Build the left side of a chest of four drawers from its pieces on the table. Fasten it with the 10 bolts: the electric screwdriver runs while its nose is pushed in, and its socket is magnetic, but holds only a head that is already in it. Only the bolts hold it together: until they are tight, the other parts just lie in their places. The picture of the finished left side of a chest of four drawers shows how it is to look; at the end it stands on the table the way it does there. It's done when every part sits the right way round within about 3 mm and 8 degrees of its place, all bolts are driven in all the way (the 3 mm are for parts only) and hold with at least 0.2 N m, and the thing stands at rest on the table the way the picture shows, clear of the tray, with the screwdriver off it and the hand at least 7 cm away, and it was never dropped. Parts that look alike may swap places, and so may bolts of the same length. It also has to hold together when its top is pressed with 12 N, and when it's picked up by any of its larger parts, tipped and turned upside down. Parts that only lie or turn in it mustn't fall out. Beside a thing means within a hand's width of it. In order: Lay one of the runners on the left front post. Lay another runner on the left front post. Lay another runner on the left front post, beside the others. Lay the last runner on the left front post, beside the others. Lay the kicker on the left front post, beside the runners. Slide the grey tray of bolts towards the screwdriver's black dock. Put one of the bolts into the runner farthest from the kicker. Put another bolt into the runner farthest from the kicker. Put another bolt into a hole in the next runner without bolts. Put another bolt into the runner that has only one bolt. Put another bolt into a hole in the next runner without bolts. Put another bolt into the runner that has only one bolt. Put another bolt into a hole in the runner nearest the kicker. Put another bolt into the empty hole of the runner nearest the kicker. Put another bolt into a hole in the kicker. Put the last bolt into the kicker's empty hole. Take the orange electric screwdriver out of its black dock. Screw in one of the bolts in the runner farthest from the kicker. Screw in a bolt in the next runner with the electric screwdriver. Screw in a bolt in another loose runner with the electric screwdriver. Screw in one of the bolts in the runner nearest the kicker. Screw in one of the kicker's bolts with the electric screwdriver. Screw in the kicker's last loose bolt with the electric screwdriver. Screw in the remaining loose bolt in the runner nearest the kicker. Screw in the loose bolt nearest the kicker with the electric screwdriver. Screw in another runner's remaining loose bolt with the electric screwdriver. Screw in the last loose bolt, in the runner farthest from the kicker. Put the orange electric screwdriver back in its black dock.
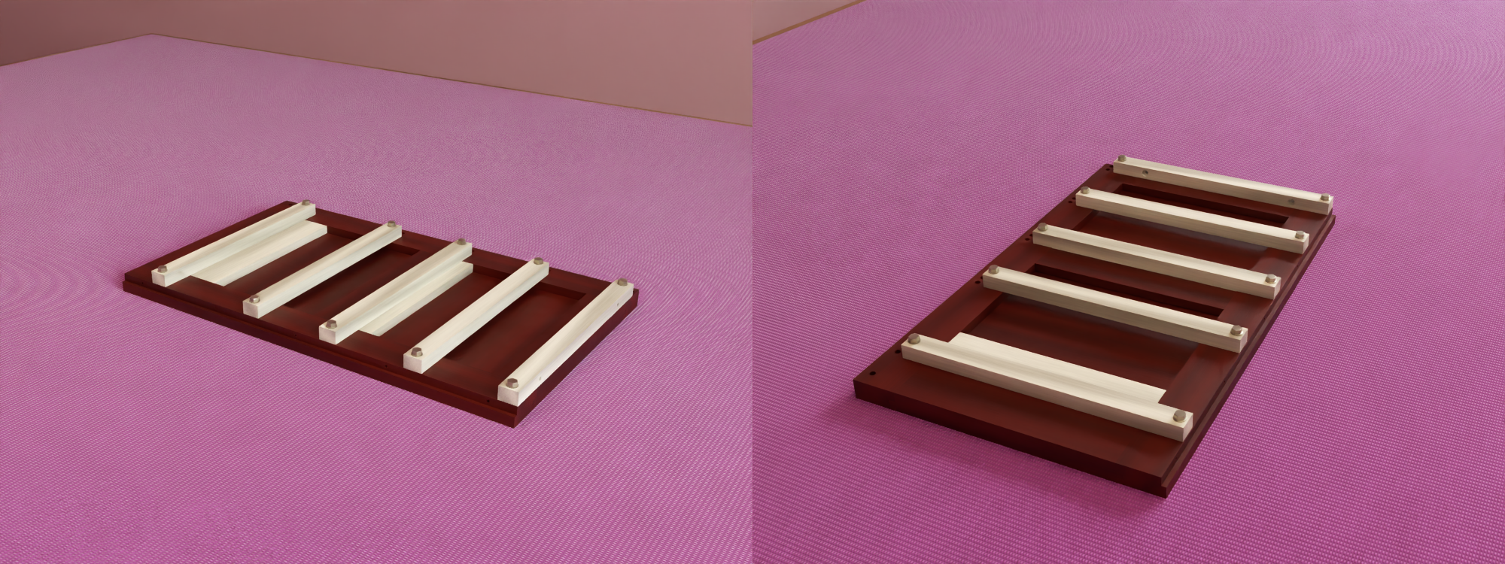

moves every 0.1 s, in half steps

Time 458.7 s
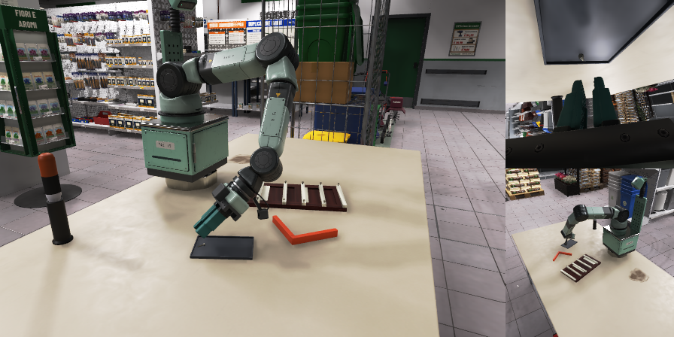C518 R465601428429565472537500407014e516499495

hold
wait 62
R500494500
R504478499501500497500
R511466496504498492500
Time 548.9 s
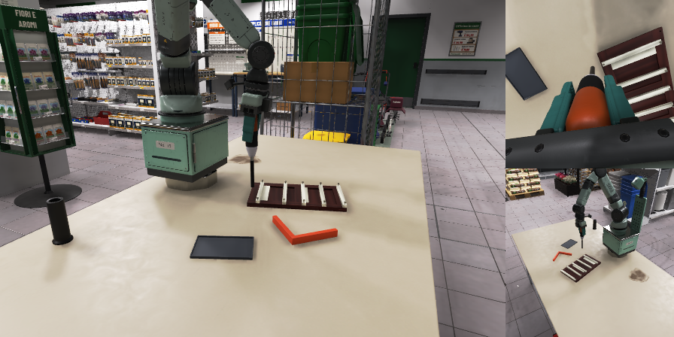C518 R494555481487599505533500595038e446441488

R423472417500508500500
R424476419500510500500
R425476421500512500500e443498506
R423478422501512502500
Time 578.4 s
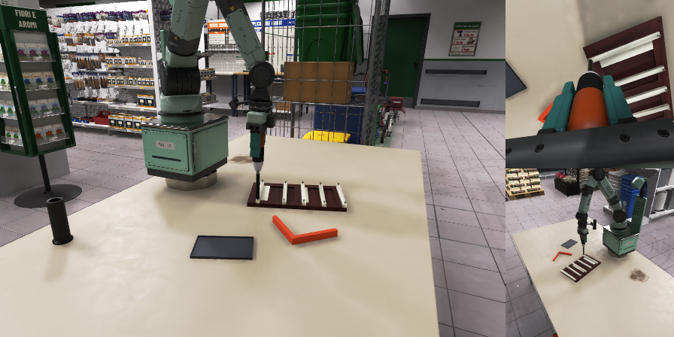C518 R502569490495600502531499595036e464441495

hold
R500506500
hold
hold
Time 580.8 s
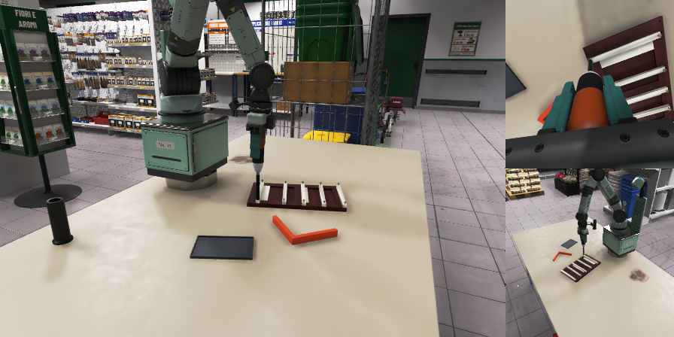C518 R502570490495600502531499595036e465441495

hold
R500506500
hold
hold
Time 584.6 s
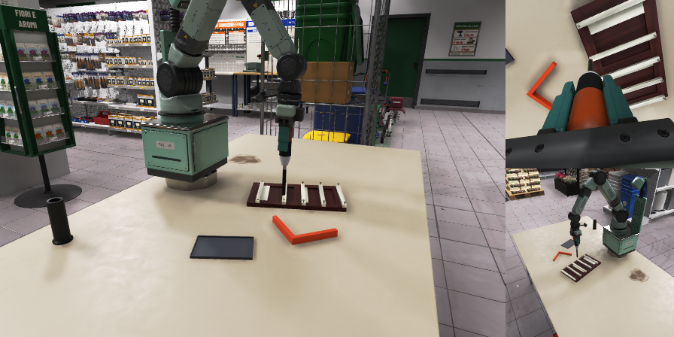C518 R523564487494600502531500595036e479442506

R510500499500500500500
hold
hold
hold
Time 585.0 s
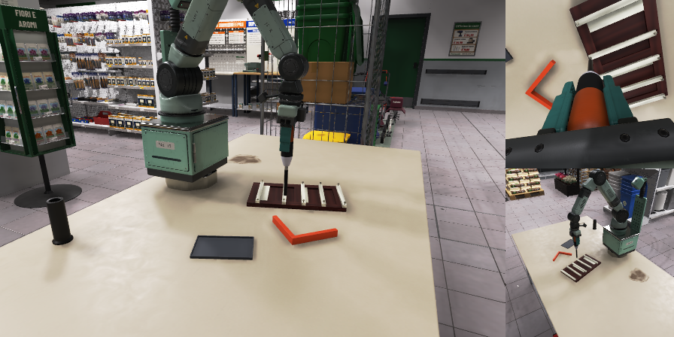C518 R523564487495600502531500595036e479442506

hold
hold
hold
hold
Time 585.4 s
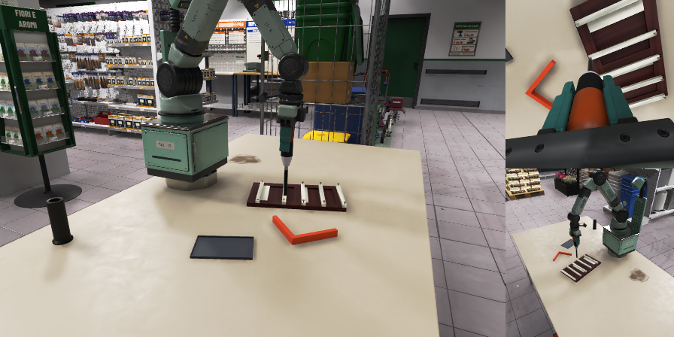C518 R523564487494600502531500595036e479442506

hold
hold
hold
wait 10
R498502501
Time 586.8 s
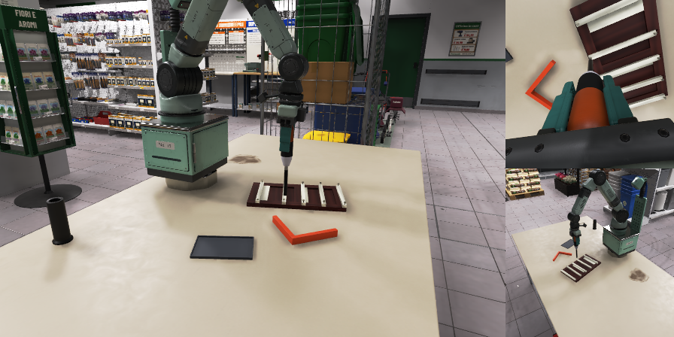C518 R523564487494600502531500595036e479442506

R494510502
R495516504
R497510503
R500504500
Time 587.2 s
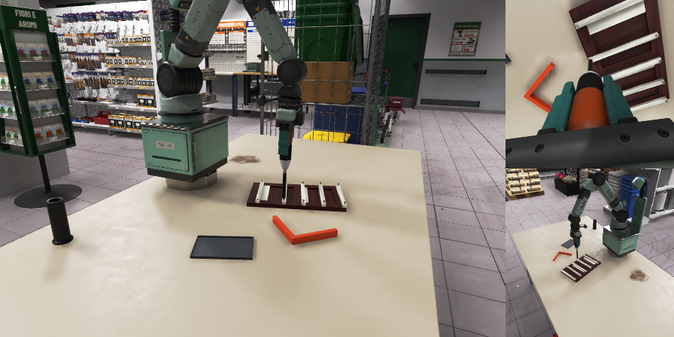C518 R522567488494600502531500595036e480443505

hold
R500502500
hold
R500502500
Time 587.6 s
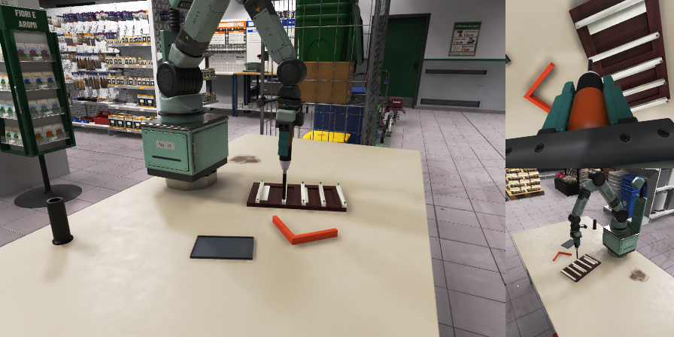C518 R522568488494600502531500595036e481443505

hold
R500500500
R500500500
hold
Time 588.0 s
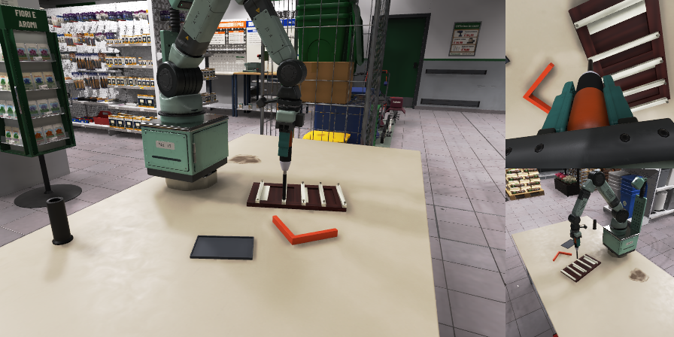C518 R523568488495600502531500595036e481444505

hold
hold
hold
hold
Re507500508
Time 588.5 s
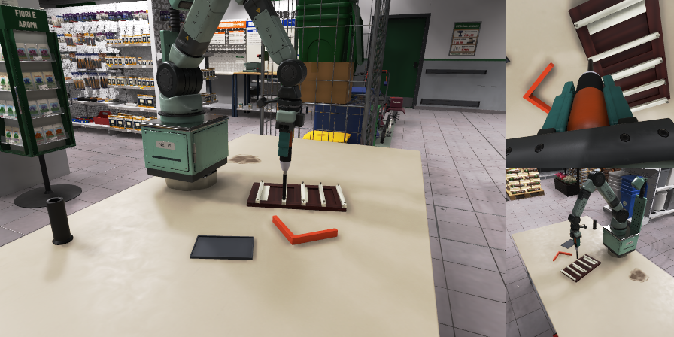C518 R523568488495600502531500595036e481444505

hold
R500500500
hold
R500502500
R500504500
hold
R499506498
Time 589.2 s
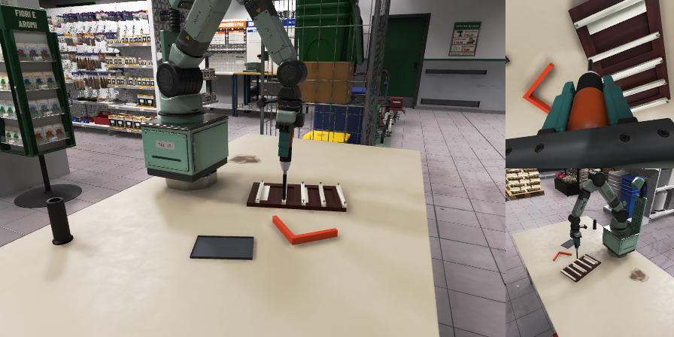C518 R523568488494600502531500595036e482444506

hold
hold
R500506500
hold
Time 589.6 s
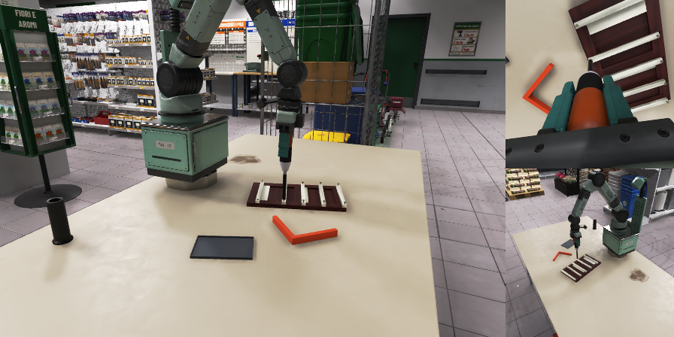C518 R523569488494600503531499595036e482444505

hold
hold
R498506501
hold
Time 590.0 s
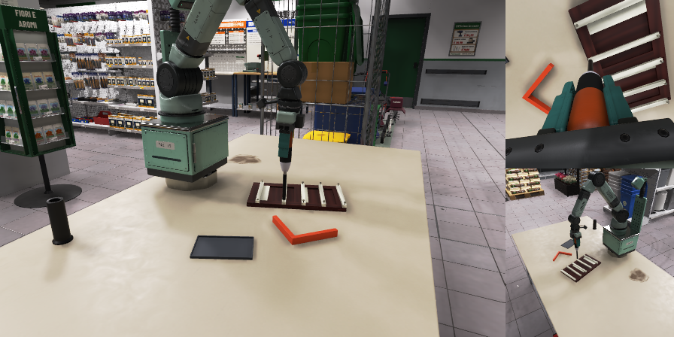C518 R523569488494600502531499595036e482444506

hold
R500506500
hold
hold
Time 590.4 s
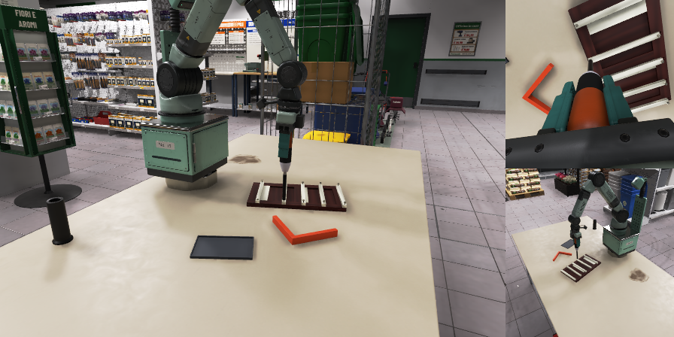C518 R523569488494600502531500595036e482444506

hold
R499506498
hold
R500506500
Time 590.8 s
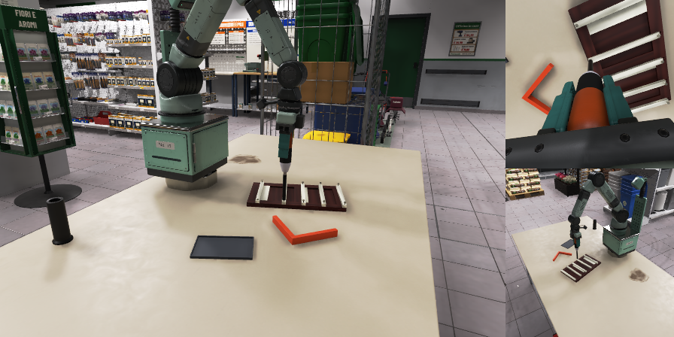C518 R523569488494600503531499595036e482444505

hold
R498506501
hold
R500506500
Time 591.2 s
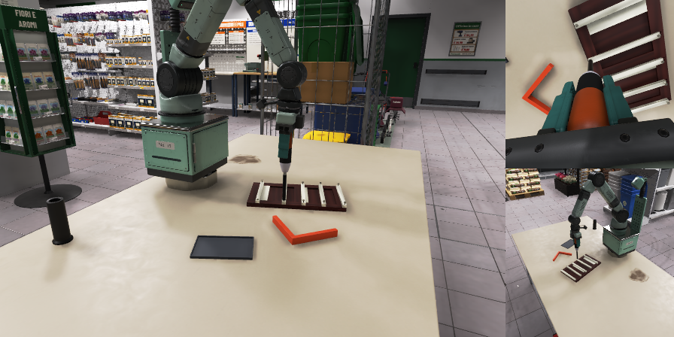C518 R523569488495600502531499595036e482444505

R500506500
hold
hold
R500506500
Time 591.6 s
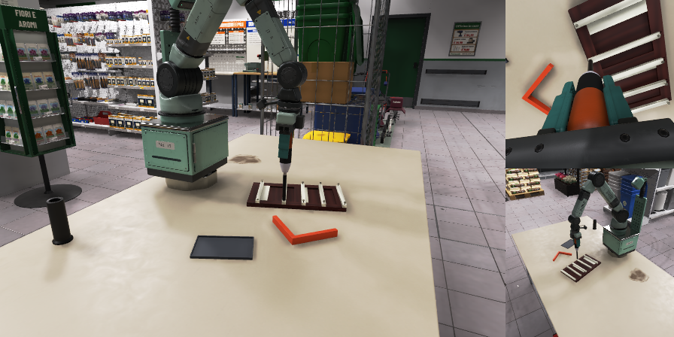C518 R523570488494600502531500595036e483444505

hold
hold
R497506499
hold
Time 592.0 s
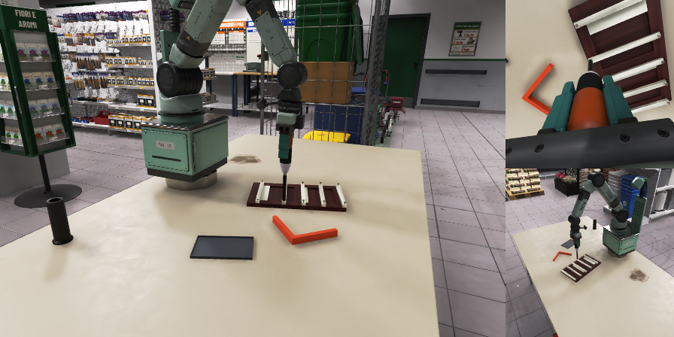C518 R523570488494600502531499595036e483445505

R500506500
R500506500
hold
hold
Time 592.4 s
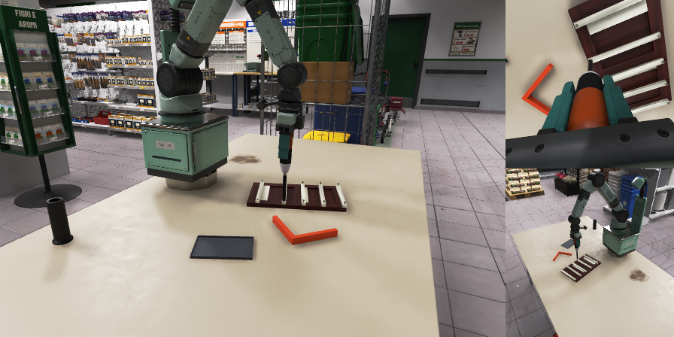C518 R523570488494600502531499595036e483445505

hold
hold
R500506500
hold
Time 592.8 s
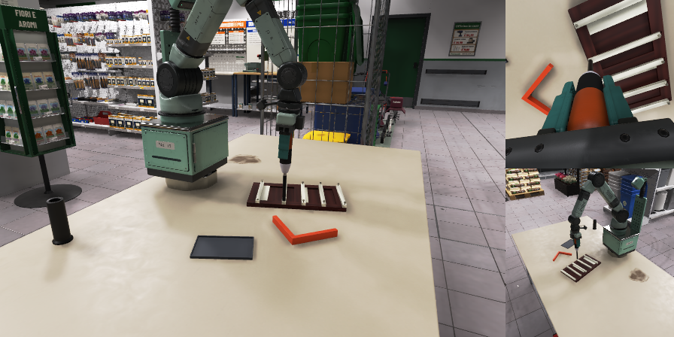C518 R523570488494600502531499595036e483445505

hold
R498506501
hold
hold
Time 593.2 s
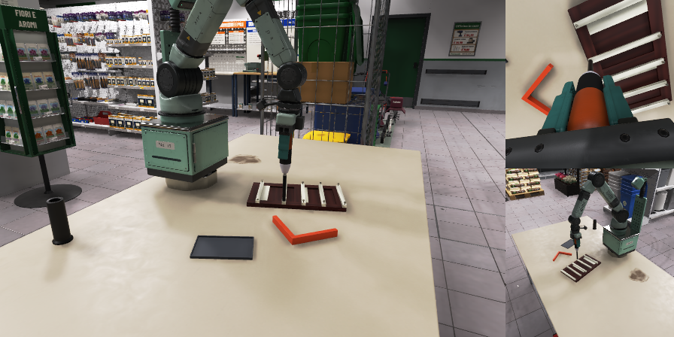C518 R523570488495600502531500595036e483445505

R499506498
hold
hold
hold
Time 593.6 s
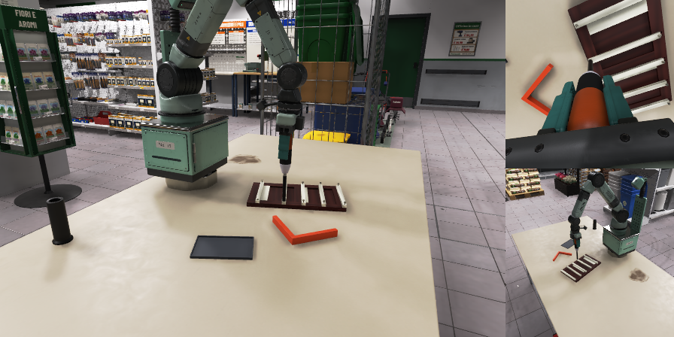C518 R523570488494600503531499595036e483445505

R500506500
hold
hold
hold
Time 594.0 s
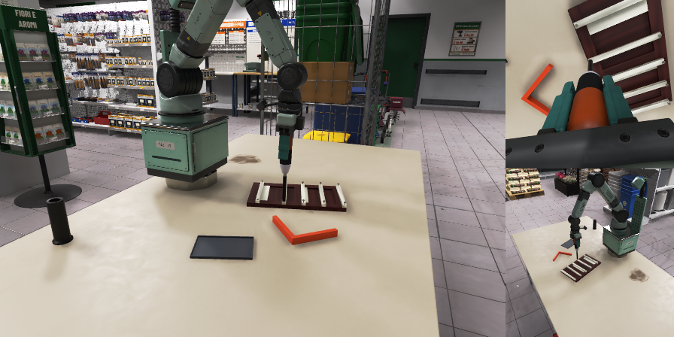C518 R523570488494600502531499595036e483445505

R498506501
hold
hold
R500506500
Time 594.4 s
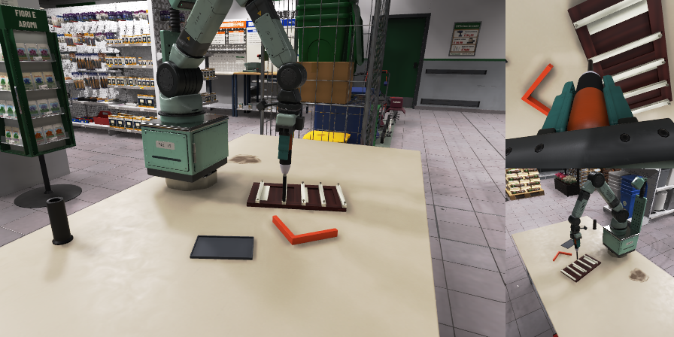C518 R523571488495600502531500595036e483445505

hold
hold
hold
hold
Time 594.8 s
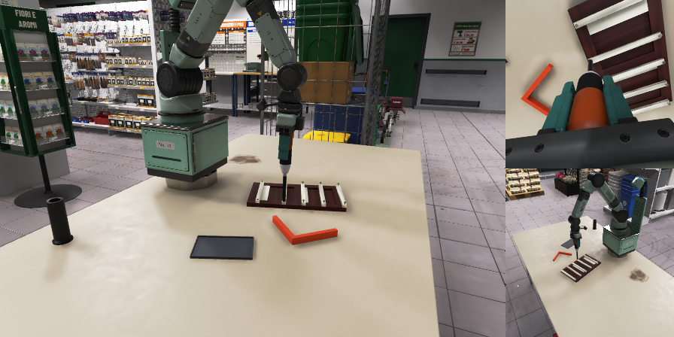C518 R523571488494600502530500595036e483445505

hold
hold
hold
Re517502520
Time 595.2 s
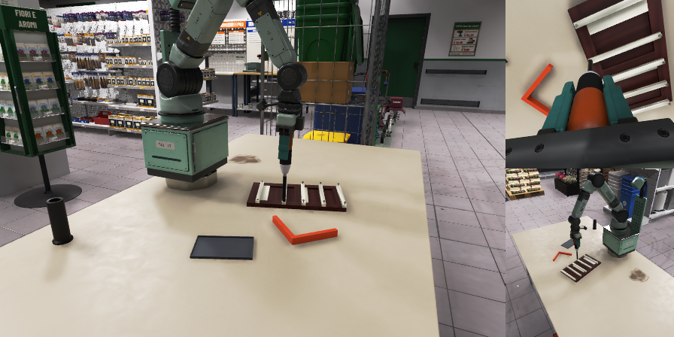C518 R523571488494600502531499595036e483445505

hold
R500506500
R504506499501500502500
R516502497502500512500
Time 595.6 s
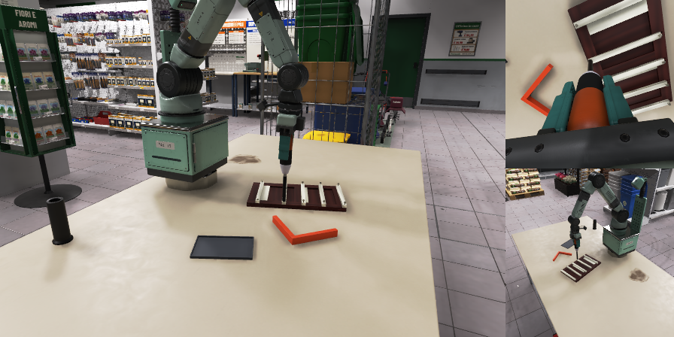C518 R523571488494600503531499595036e485445507

R530498497502500525500
R541504495504500532500
R544510492505500534500
R548512491505500536500
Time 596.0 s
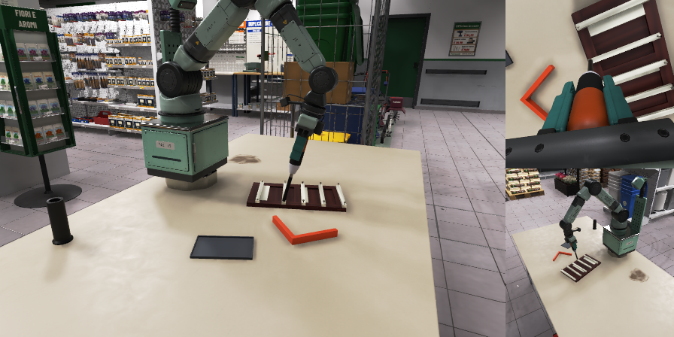C518 R532571486469595506530503595036e497455507

R544512492504500532500
R530508495503500522500
R514496498
R496476499498500486500
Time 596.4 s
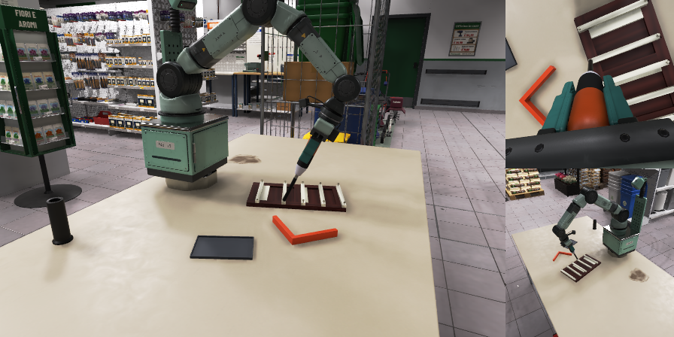C518 R537571485457590508529505595036e506466506

R488460502494500468500
R492458502494500462500
R503468501494500462500
R506482498494500462500
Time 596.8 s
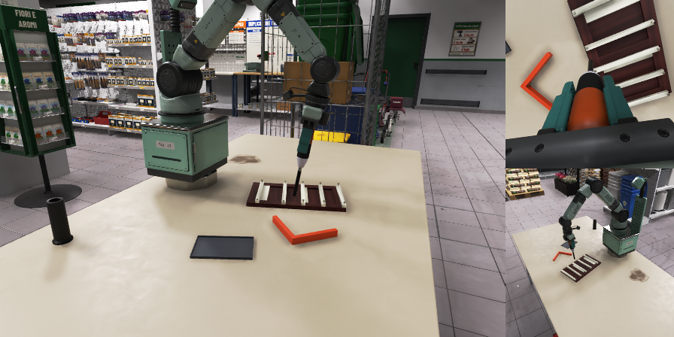C518 R536565486480598504530502595036e494451508

R508492498496500468500
R512498498498500480500
R516500499
hold
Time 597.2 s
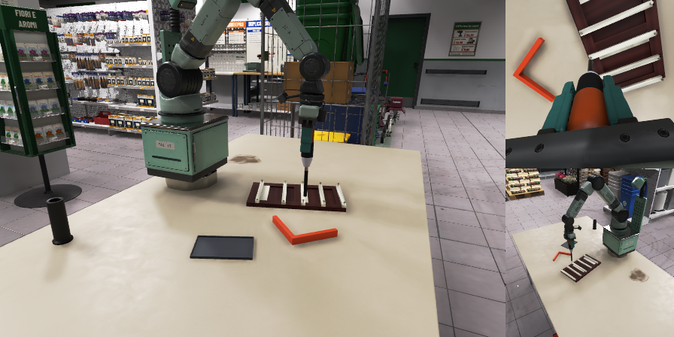C518 R539564485495600502531500595036e489447509

hold
hold
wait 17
R498502501
R494510502
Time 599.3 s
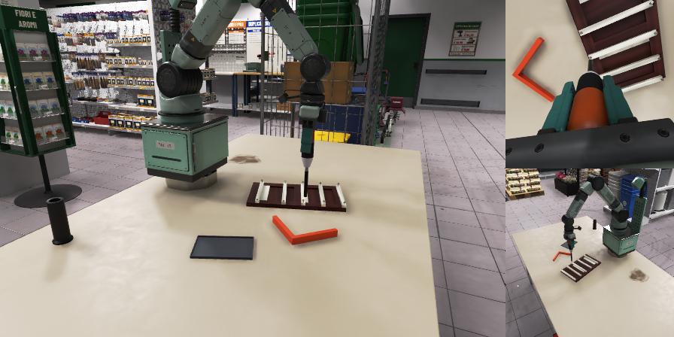C518 R538565485495600502531500595036e489448508

R490516503
R492512502
R498504501
R500502500
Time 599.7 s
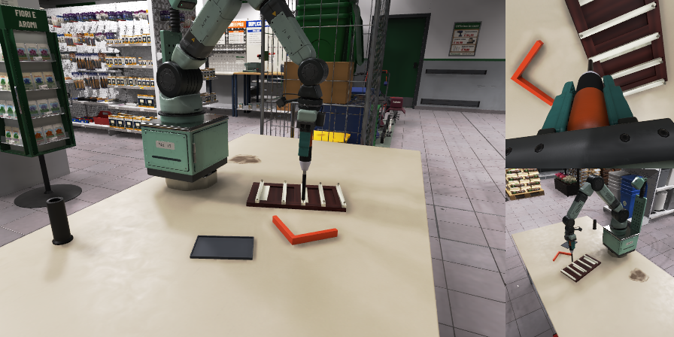C518 R537567486495600502531500595036e490448508

R500502500
R500502500
hold
hold
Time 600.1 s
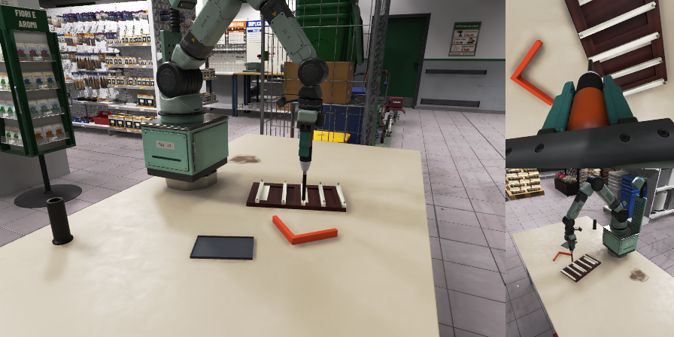C518 R537568486495600502531499595036e490449508

hold
hold
hold
hold
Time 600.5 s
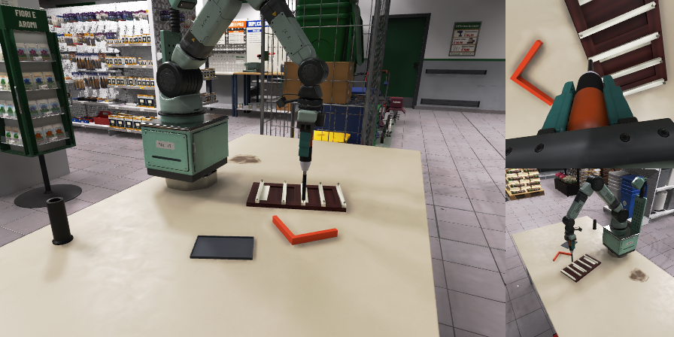C518 R537568486495600502531499595036e490449508

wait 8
R500504500
hold
hold
hold
R500504500
hold
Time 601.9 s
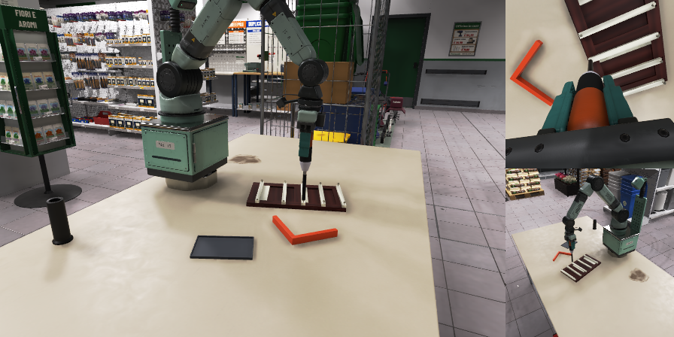C518 R537568486495600502531499595036e490449508

hold
R500504500
R500506500
hold
hold
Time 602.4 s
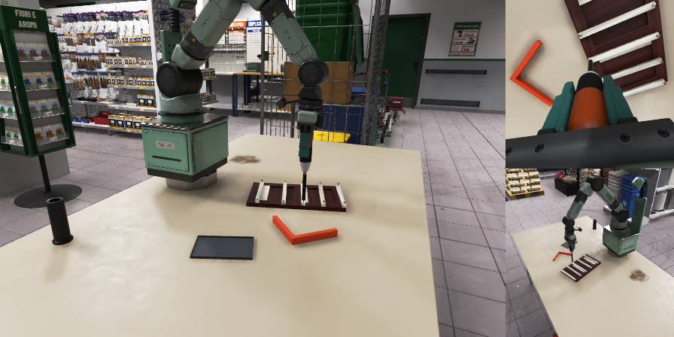C518 R537568486495600502531499595036e491449508

hold
hold
R498504501
hold
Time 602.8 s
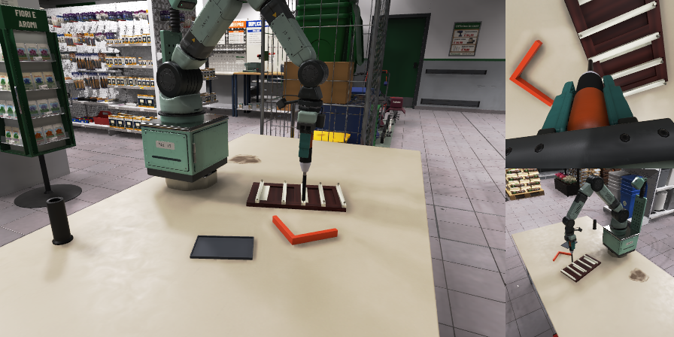C518 R537568486495600502531499595036e491449508

hold
hold
hold
R500504500
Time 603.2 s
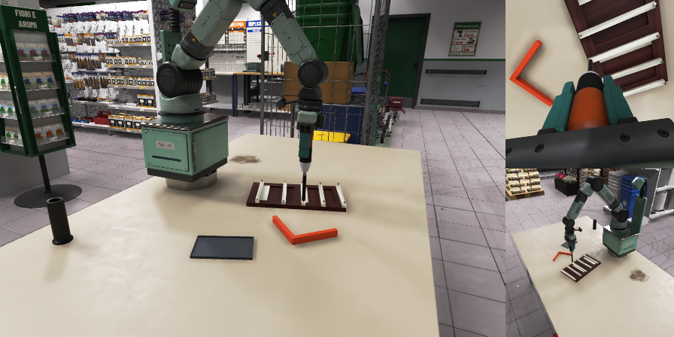C518 R537568486495600502531499595036e491449508

hold
R500506500
hold
R500506500
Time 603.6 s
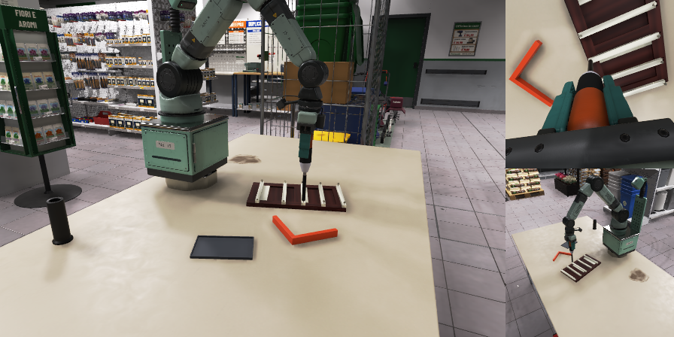C518 R537569486495600502531499595036e491449508

hold
R500506500
hold
R500506500
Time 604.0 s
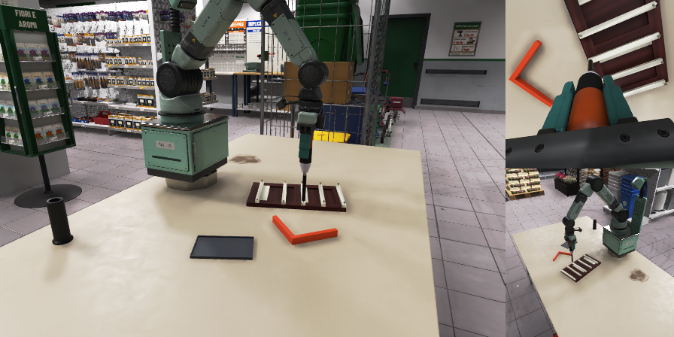C518 R537569486495600502531499595036e491449508

hold
R498508501
hold
hold
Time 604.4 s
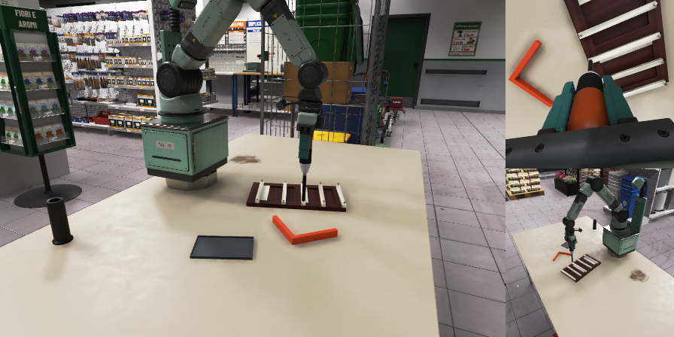C518 R537569486495600502531499595036e491449508

hold
R500506500
hold
hold
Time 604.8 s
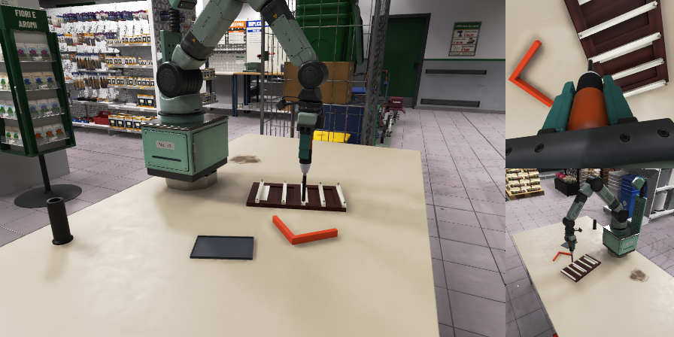C518 R537569486495600502531499595036e491450507

R500508500
hold
hold
hold
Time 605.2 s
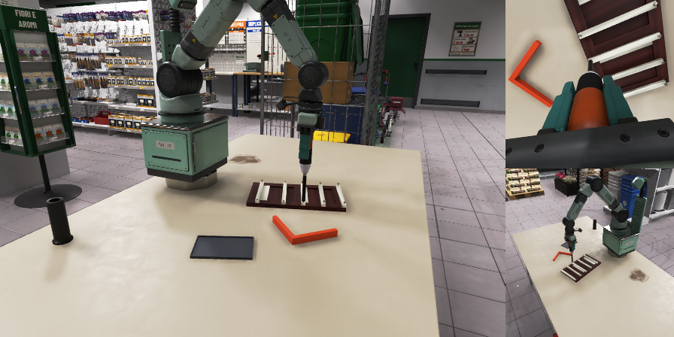C518 R537570486495600502531499595036e491450507

hold
hold
hold
R498508501
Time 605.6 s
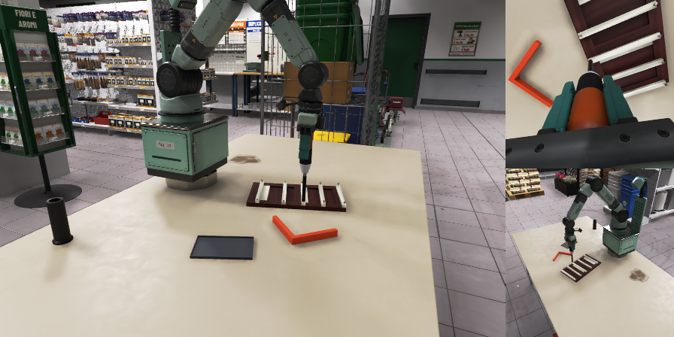C518 R537570486495600502531499595036e491450507

hold
hold
hold
hold
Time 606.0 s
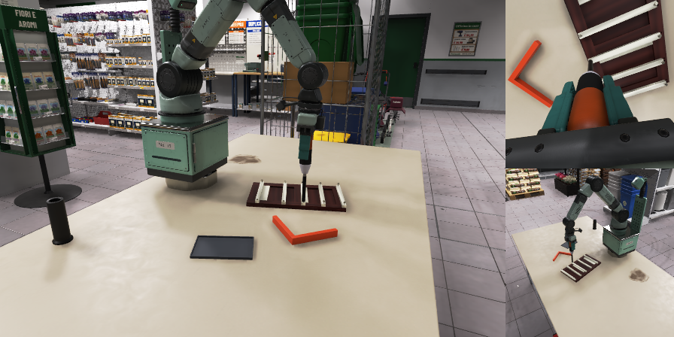C518 R537570486495600502531499595036e491450507

hold
hold
R500508500
hold
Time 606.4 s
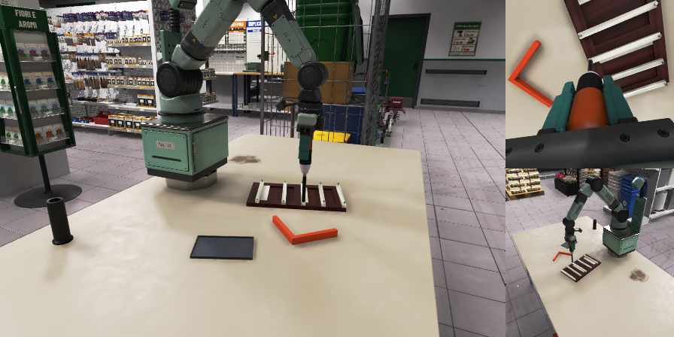C518 R537570486495600502531499595036e491450507

hold
hold
hold
hold
